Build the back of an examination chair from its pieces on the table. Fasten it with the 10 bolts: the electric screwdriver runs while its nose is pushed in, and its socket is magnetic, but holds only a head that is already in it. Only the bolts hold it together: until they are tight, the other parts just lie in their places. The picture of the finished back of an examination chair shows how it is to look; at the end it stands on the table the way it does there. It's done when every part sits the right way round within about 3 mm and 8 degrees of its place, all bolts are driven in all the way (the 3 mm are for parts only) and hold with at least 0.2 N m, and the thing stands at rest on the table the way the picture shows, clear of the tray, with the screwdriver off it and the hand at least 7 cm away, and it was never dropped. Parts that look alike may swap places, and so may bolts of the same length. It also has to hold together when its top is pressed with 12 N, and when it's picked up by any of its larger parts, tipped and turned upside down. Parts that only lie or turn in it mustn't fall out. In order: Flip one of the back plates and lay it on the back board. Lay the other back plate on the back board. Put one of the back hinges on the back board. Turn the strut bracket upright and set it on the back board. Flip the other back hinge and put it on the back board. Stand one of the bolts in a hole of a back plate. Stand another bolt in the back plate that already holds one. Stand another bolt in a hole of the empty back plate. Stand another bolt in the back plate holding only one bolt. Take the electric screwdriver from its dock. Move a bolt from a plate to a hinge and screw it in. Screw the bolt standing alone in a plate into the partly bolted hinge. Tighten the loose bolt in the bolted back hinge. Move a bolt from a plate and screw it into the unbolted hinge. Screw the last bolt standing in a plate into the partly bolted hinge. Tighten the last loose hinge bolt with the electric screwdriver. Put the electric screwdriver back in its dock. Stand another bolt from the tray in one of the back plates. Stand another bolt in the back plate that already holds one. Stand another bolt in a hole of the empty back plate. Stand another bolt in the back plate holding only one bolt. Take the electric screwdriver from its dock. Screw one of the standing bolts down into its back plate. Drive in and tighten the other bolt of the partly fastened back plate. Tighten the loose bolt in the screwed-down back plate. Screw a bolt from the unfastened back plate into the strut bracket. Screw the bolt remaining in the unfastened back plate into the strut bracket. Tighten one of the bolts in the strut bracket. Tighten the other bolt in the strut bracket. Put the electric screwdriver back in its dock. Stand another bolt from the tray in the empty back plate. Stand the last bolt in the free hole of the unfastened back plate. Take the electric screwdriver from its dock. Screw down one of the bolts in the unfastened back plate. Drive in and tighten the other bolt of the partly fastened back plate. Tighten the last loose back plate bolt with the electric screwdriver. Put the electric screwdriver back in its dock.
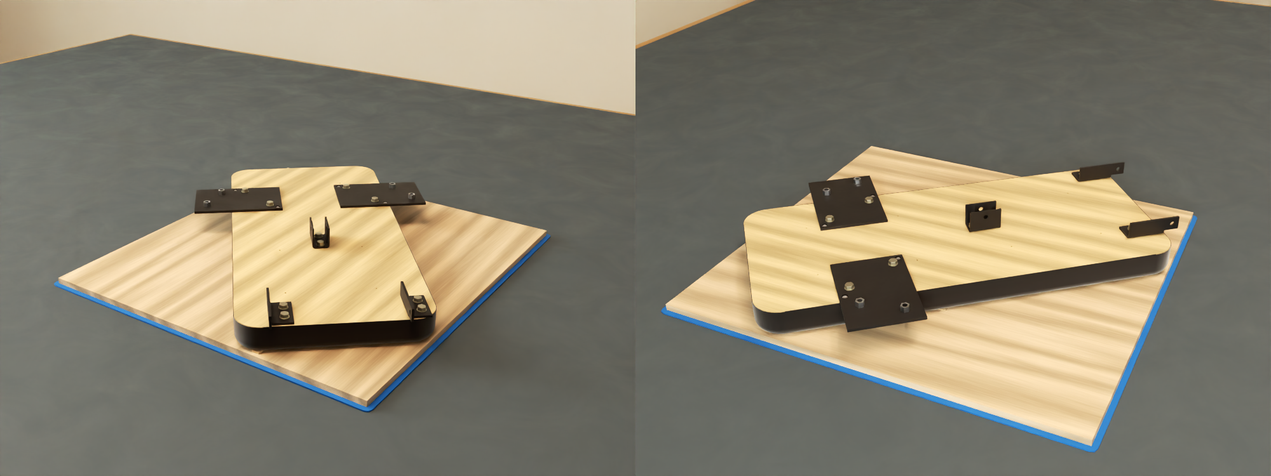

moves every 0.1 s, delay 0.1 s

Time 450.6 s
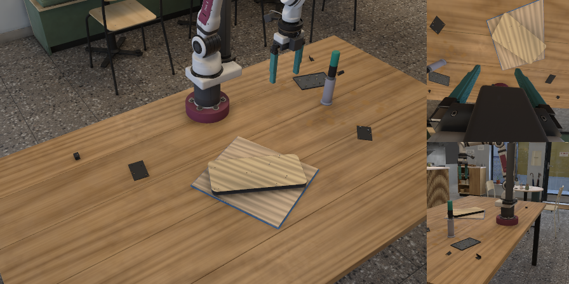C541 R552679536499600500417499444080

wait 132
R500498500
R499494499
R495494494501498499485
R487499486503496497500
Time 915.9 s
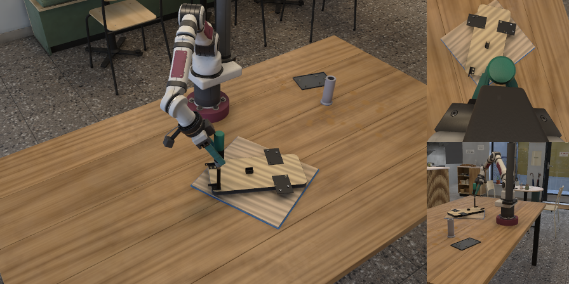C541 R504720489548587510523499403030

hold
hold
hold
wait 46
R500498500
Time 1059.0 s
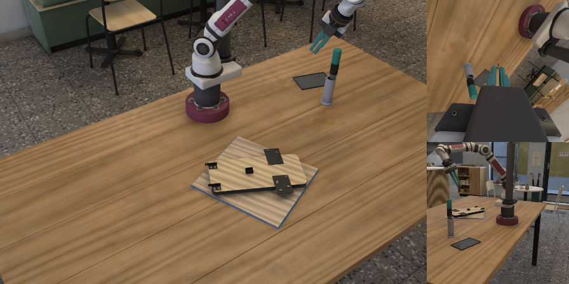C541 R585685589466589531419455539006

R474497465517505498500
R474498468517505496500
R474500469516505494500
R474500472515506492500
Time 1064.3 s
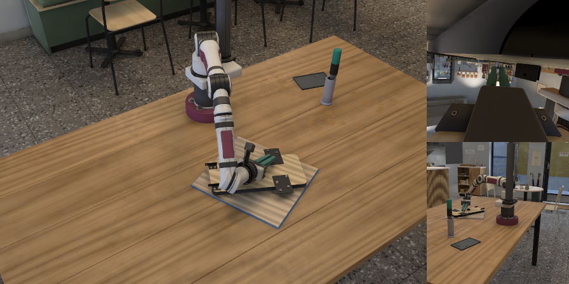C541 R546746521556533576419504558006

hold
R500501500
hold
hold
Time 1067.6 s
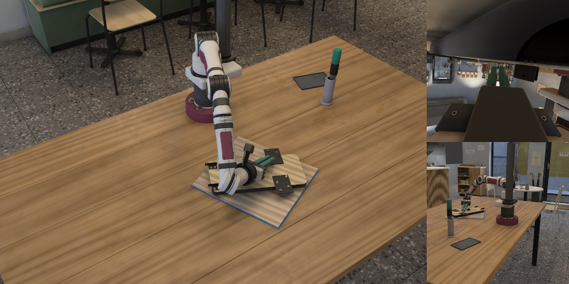C541 R546746520556533576419504558006

hold
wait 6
R500499500
R500497499
R500497499
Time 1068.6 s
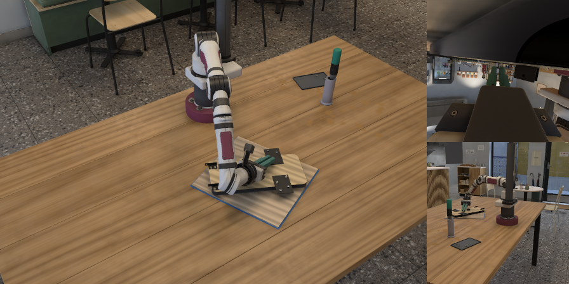C541 R546746520556533576419504558006

R501498501
R501500502
R501502501
R500503500
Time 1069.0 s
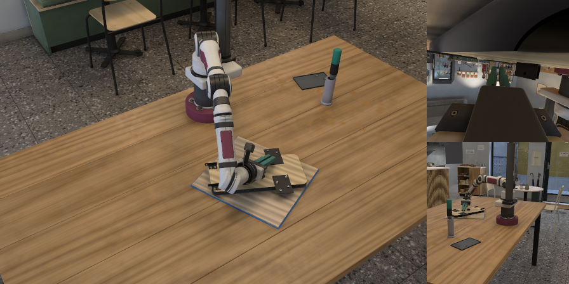C541 R546746520556533576419504558006

hold
R499502500
hold
R500501500
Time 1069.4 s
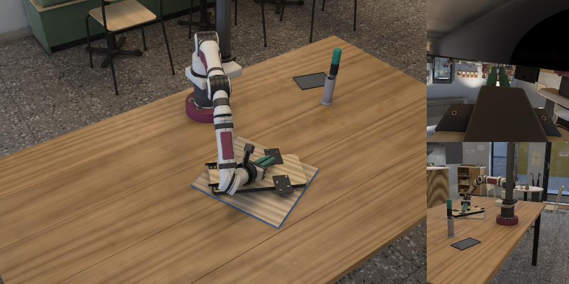C541 R546747520556533576419504558006

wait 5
R500499499
R500497499
R500497500
hold
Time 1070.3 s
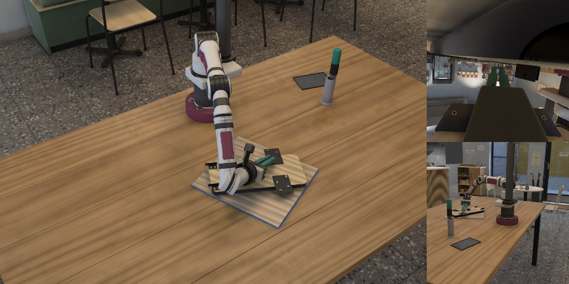C541 R546746520556533576419504558006

R500501500
R500502500
R499503501
R499503501
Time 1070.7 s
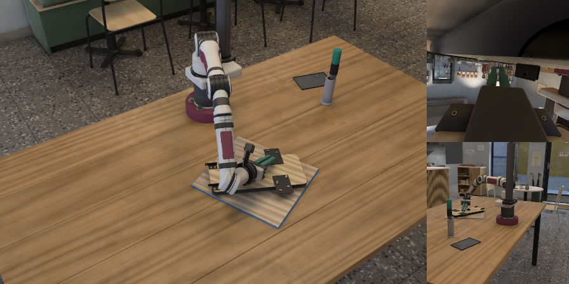C541 R546746520556533576419504558006

hold
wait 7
R500501500
R500499500
R500497499
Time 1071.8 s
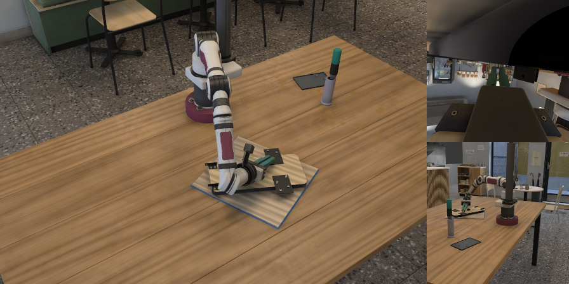C541 R546747520556533576419504558006

hold
R501500500
R501502501
R501502501
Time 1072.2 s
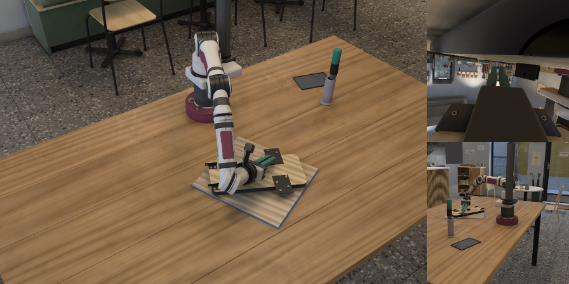C541 R546746520556533576419504558006

R500502500
R500502500
hold
hold
hold
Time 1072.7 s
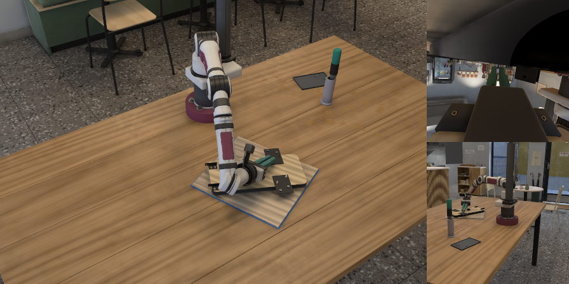C541 R546747520556533576419504558006

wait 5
R500500500
R500498500
R500497500
R500498501
hold
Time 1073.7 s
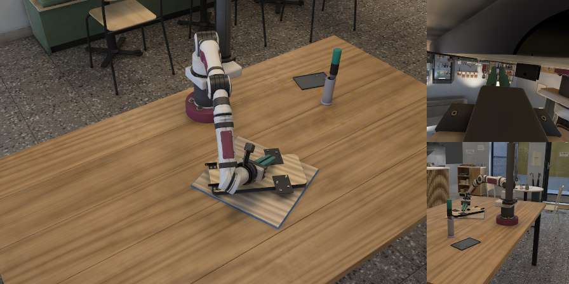C541 R546746520556533576419504558006

R500501500
R500502500
R500503500
hold
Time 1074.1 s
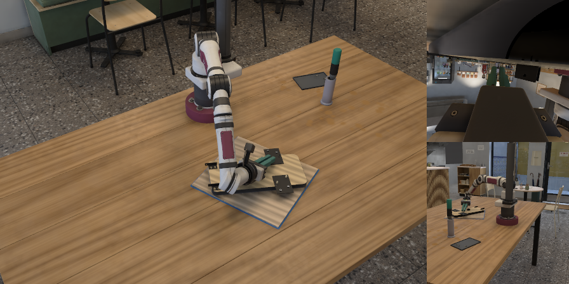C541 R546746521556533576419504558006

hold
hold
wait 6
R501498500
R501496500
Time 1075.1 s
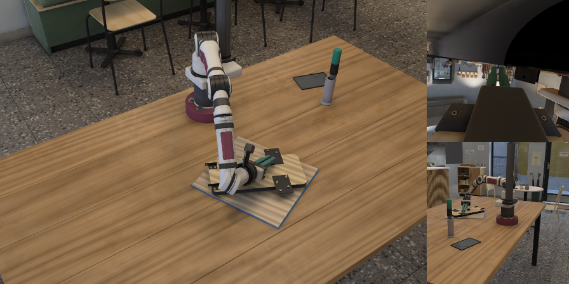C541 R546747521556533576419504558006

R500497500
R499500499
R499502500
R500502500
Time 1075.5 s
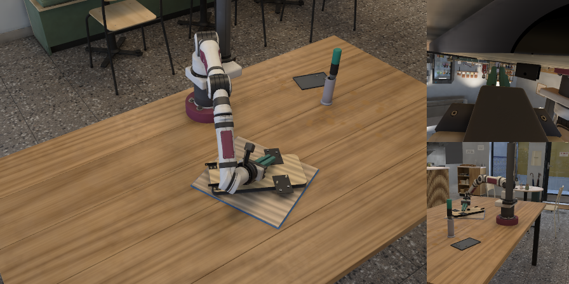C541 R546746520556533576419504558006

R500502500
R500502500
hold
R500501500
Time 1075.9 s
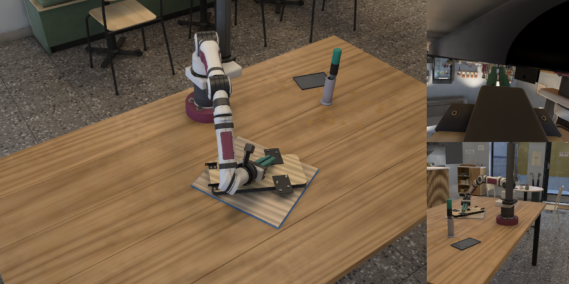C541 R546747520556533576419504558006

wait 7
R500499500
R500497500
R500497501
hold
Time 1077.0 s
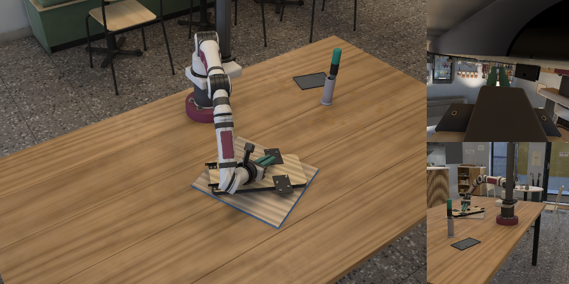C541 R546746521556533576419504558006

hold
R499502500
R499504500
R500504499
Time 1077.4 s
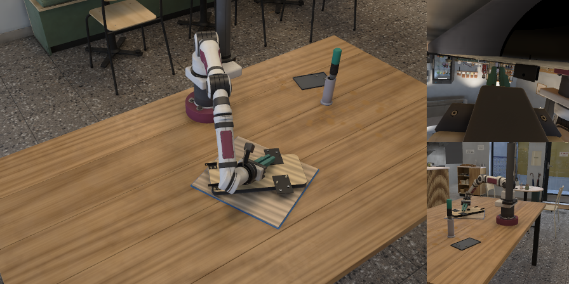C541 R546746521556533576419504558006

hold
hold
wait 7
R501499499
R501497498
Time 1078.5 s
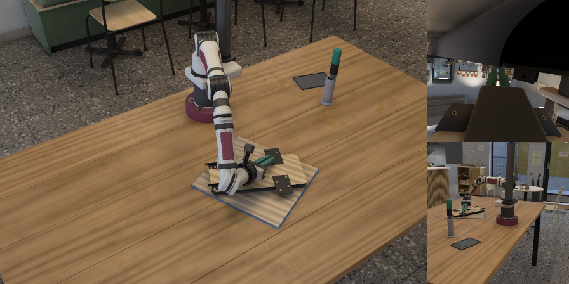C541 R546747521556532577418503558006

hold
hold
R500499500
hold
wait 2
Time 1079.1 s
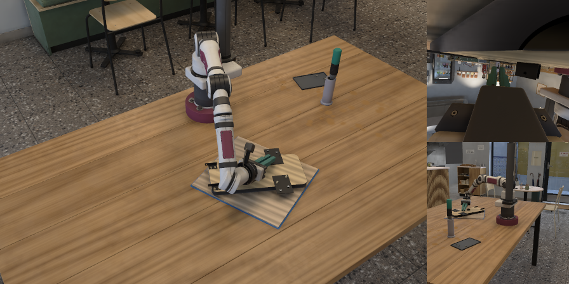C541 R546746520556533576419504558006

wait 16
R501496502499499500500
R503493505499498500500
R504491511498495501500
R506490518496492502500
R507491526494489502500
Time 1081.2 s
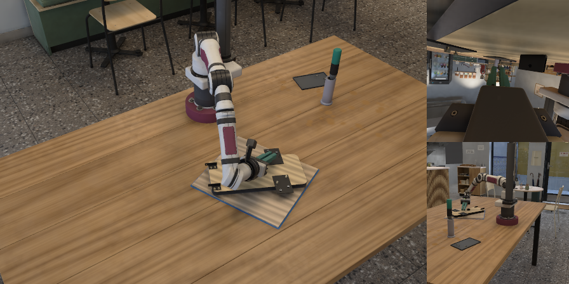C541 R547743523553535577417505555006

R507492532493486502500
R506493535493484502500
R505495536493483501500
R503496534492483501500
